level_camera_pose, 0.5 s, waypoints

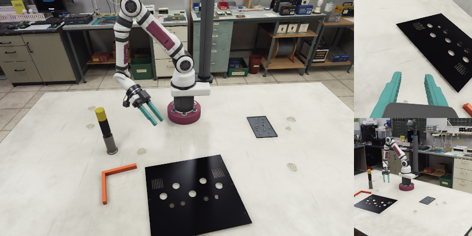R -100 562 697, 61 59 -53, -52 -21 -83, 36. Camera 675, -2 62 78, 100 3 0
R475640424561559447448479417036

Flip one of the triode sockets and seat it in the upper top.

R459650417529560425408497462036
